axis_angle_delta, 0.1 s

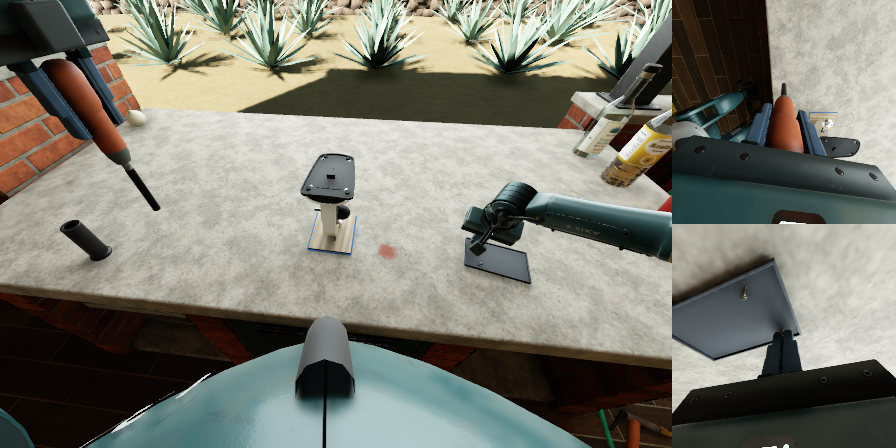R 526 -387 20, 32 -17 -93, 50 87 1, 2. L 426 286 395, 0 0 -100, 92 -39 0, 34. Base. Camera 109 -2 537, 68 -2 -73, -3 -100 0

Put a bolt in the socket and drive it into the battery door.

right position: 0.0 0.0 1.3; rotation: 0.95 0.21 -0.25 1.1; gripper: 0.0
left position: -0.1 -1.6 -0.5; rotation: 0.00 0.00 -1.00 10.4; gripper: 0.0
base: 0.0 0.0 0.0
